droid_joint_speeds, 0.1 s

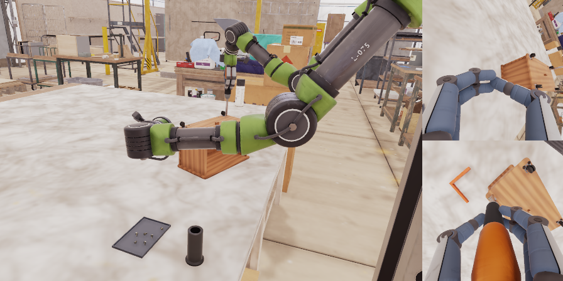R joints 15 28 96 -26 -93 -143, 620 -407 318, 2 2 -100, -51 86 1, 19, tips 0 -18 145, 12 18 146, -12 17 147. L joints 12 28 55 85 -94 45, 695 128 217, 47 -67 -57, -39 -74 55, 0, tips 0 5 129, 12 -4 131, -12 -4 131. Torso joints 716. Base. Camera 247 913 565, 30 -89 -35, -94 -33 4

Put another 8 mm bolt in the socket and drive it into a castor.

[0.00, 0.00, 0.00, 0.00, 0.00, 0.00, 0.97, 0.000, 0.000, 0.000, 0.000, 0.000, 0.000, 0.000, 0.000, 0.000, 0.00, 0.00, 0.00, 0.00, 0.00, 0.00, 1.00, 0.000, 0.000, 0.000, 0.000, 0.000, 0.000, 0.000, 0.000, 0.000, 0.000, 0.000, 0.000, 0.00]
